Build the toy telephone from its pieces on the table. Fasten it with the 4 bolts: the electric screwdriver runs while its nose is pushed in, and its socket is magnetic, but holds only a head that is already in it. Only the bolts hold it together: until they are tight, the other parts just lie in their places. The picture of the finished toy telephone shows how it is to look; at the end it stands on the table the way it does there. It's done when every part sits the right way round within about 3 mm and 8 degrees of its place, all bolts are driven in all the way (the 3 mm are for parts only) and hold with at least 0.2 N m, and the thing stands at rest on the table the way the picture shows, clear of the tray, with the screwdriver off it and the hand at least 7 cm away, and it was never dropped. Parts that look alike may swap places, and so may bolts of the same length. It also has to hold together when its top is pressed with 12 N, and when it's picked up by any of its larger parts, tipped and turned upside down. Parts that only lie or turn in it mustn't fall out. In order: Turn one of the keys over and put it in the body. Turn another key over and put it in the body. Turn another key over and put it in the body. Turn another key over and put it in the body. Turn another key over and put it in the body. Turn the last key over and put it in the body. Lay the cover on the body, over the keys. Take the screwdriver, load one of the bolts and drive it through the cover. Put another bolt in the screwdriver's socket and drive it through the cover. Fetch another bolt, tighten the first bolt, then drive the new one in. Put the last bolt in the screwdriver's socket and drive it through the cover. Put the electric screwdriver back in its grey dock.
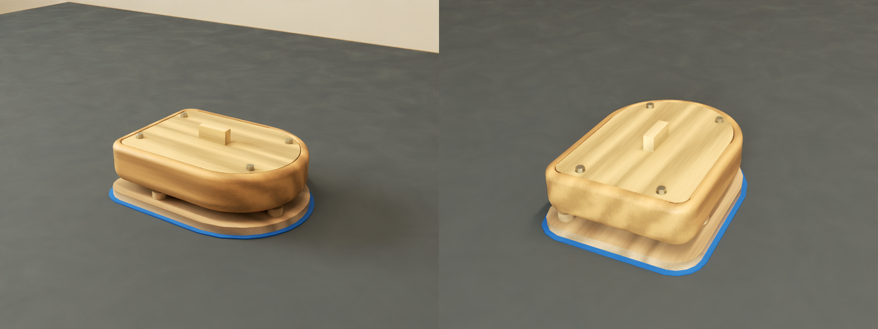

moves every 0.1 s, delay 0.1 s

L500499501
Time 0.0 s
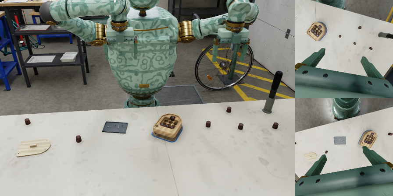C532 R475603495500600500599500512110e404558508 L587601487500600500599500511110e621568547

hold
R500499501
hold
hold
hold
hold
hold
hold
hold
hold
hold
hold
hold
hold
hold
hold
hold
hold
hold
hold
hold
L500500500
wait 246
L499499501
R500495501 L499494502e499491504
R499486502499500500500 L500485502e497478507
R499478503e500485503 L500477503499500500500e495470508
R500476502e501484502 L500476502e494469507
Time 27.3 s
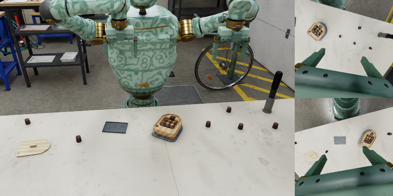C532 R475600495500600499599500512110e404554509 L587598487500600500599500511110e620564549

R500479500e502481504 L500479499e494472505
R500485498 L500485498e495478503
R500493499501500500500 L500493499
hold
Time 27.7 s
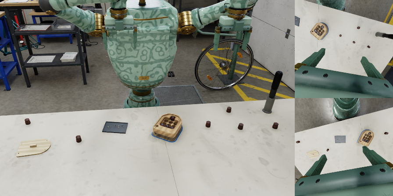C532 R475591496500600499599500511110e405547511 L587588488500600500599500511110e618551551

hold
R500498500 L500499500500500500500
hold
L500499501
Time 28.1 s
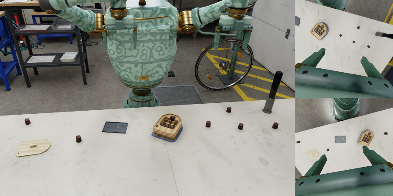C532 R475590495500600500599500512110e405547511 L587588487500600500599500511110e617551551

hold
B502502500
B507507500
B511512501
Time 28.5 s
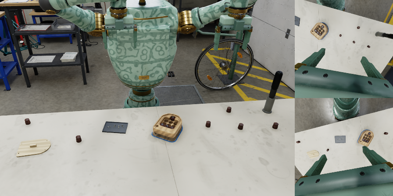C532 R475590495500600500599500512110e405547510 L587588487500600500599500511110e618551551

B512514501
B510512500
B505506500
hold
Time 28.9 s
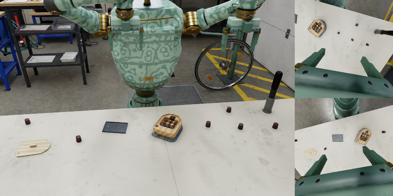C532 R482590491500600500599500512110e411547506 L594589483500600500599500511110e624551547

hold
hold
hold
hold
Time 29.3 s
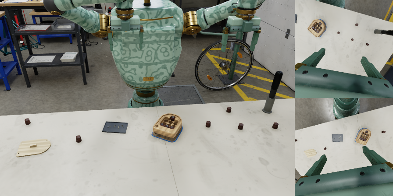C532 R481590491500600500599500512110e412547506 L594588483500600500599500511110e624551547

hold
hold
hold
hold
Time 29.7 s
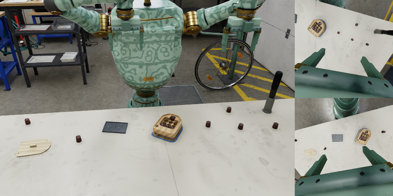C532 R481590491500600500599500512110e412547506 L594588483500600500599500511110e624551547

hold
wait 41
L500500501500500500460
R500504500 L499503501500500500460
R500510500 L498508501500500500460
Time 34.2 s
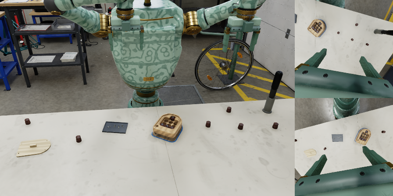C532 R482590491500600500599500512110e412547506 L594588483500600500599500511086e624551547

R500520500 L496517501500500500466
R500530500 L494526501
R500540500 L493535501
R500548500 L492541502
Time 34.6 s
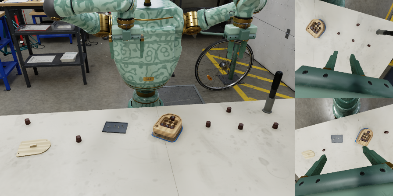C532 R482601490500600500599500512110e411551503 L592598483500600500599500511038e626554546

R500551500 L491544503
R500551499 L491545504
R500547499 L492545504
R501541500 L492545503
